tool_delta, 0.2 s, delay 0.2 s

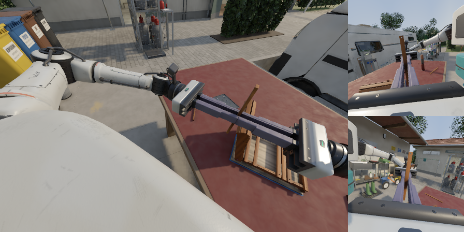R 186 250 198, -83 0 56, 56 0 83, 13. L 166 250 211, 83 0 -55, -55 0 -83, 12. Base. Head 35 50. Camera 539, 0 77 64, 100 0 0

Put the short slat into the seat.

R500499503500500500496 L500501503500500500514 B500500500
